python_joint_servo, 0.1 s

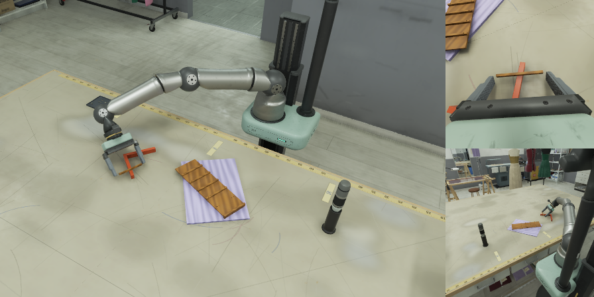R joints 48 76 28 35 16 84 -108, 655 -325 25, 27 66 -70, 92 -39 0, 110. Torso joints 405. Base. Camera 1443 446 1030, -69 -33 -65, -47 88 5
arm.servo_j([0.844, 1.321, 0.487, 0.617, 0.286, 1.472, -1.892])
arm.gripper.move(0.110)
torso.move(0.405)
base.move(0.000, 0.000, 0.000)

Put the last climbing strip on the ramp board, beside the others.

arm.servo_j([0.843, 1.326, 0.488, 0.610, 0.287, 1.477, -1.892])
